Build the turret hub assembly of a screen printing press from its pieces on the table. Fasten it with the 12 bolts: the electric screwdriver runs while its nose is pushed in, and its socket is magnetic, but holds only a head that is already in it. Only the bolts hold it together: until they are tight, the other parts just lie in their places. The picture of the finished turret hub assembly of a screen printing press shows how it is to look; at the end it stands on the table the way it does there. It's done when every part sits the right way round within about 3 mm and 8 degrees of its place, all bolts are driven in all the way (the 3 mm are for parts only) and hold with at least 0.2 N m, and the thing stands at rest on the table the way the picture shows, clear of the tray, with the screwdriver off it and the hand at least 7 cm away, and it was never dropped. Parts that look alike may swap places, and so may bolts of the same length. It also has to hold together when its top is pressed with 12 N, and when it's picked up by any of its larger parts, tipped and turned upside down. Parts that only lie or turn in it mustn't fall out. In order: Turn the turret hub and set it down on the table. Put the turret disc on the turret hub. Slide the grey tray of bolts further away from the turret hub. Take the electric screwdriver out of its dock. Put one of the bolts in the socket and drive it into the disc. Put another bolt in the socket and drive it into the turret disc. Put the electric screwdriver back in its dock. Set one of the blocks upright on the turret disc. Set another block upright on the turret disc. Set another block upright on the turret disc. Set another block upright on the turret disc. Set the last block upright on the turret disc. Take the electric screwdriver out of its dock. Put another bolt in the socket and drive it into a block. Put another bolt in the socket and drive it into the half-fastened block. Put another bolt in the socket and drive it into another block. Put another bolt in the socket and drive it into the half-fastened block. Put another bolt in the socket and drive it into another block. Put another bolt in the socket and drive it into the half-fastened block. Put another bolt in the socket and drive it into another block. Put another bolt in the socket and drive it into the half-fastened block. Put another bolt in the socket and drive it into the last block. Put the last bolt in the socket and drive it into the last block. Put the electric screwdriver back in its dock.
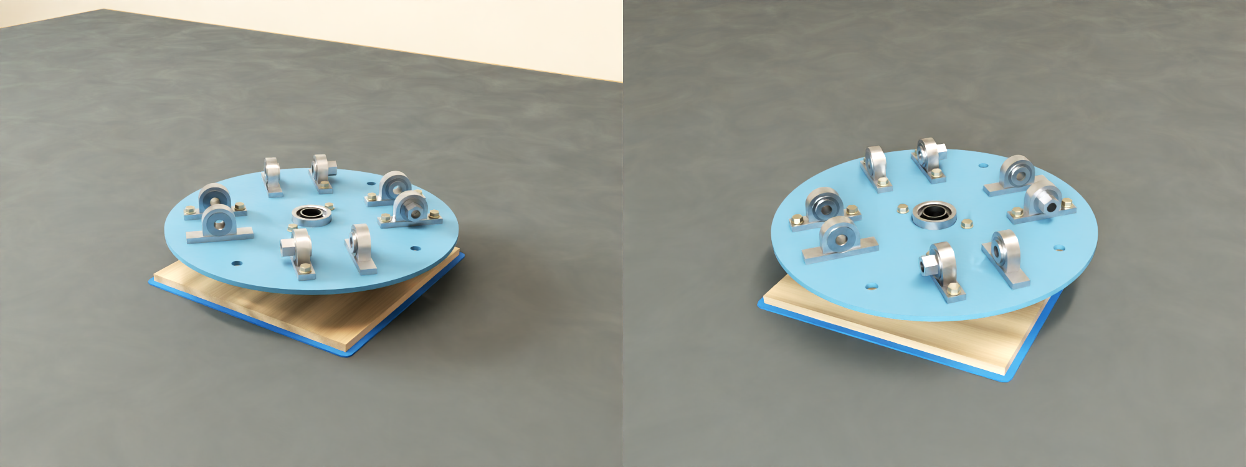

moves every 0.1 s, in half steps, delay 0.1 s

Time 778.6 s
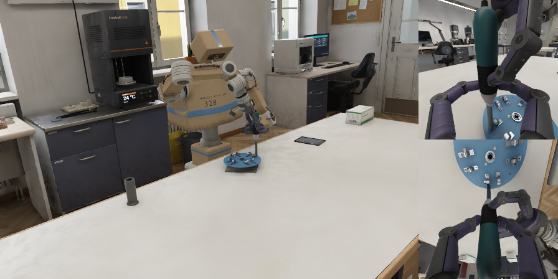C518 R548617638536592515466498594024t500481645i500521646e467545626 L547622636496500400400498504024t500521629i500480630e577639754

L499502501
hold
hold
hold
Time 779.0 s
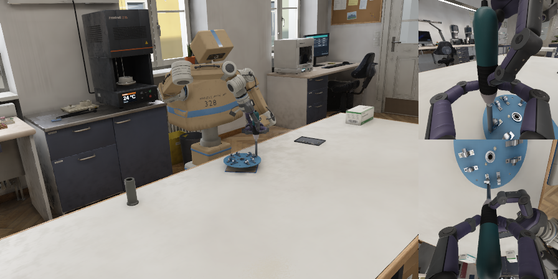C518 R548617638536592515466499594024t500481645i500521646e467545626 L547622636496500400400498504024t500521629i500480630e577639754

hold
R499500501
hold
hold
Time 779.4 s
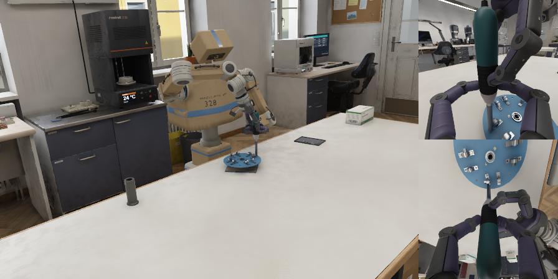C518 R548617638536592515466498594024t500481645i500521646e467545626 L547622636496500400400498504024t500521629i500480630e577639754

R500500503 L498502504
hold
hold
R499500501
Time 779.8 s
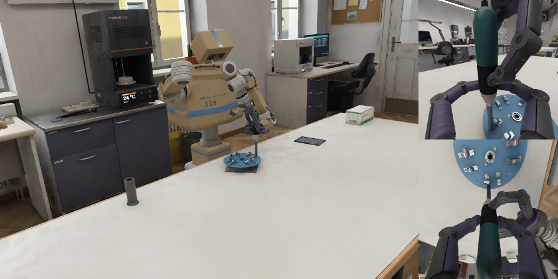C518 R548617638536592515466498594024t500481645i500521646e467545626 L547622636496500400400498504024t500521629i500480630e577639754

hold
hold
L499502501i500526485
R500500503
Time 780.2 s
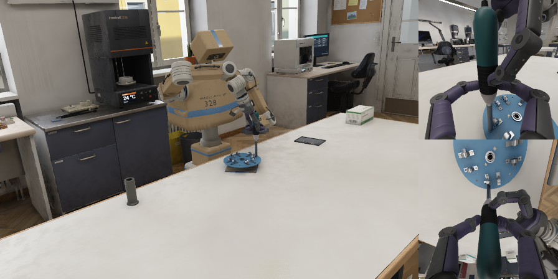C518 R548618638536592515466498594024t500481645i500521646e467546626 L547622636496500400400498504024t500521629i500480630e577639754

R500500503
R500500503
L498502504
hold
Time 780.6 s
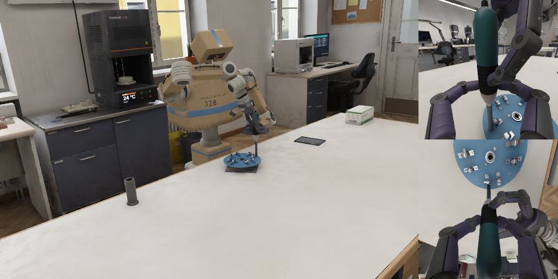C518 R548618638536592515466498594024t500481645i500521646e467546626 L547623636496500400400498504024t500521629i500480630e577639754

R499500501
hold
R499500501 L499502501
R500500503 Lt500483490i500525486
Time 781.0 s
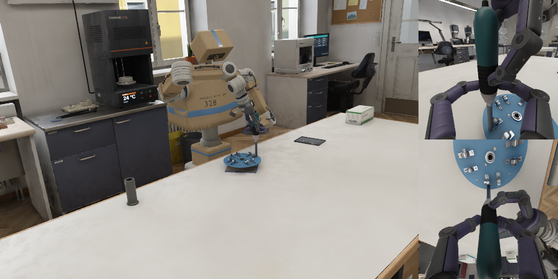C518 R548618638536592515466498594024t500481645i500521645e467546626 L547623636496500400400498504024t500521630i500481629e577639754

Lt500484491i500526485
Lt500491496i500516493
Lt500499500i500502500
Lt500502500i500499500
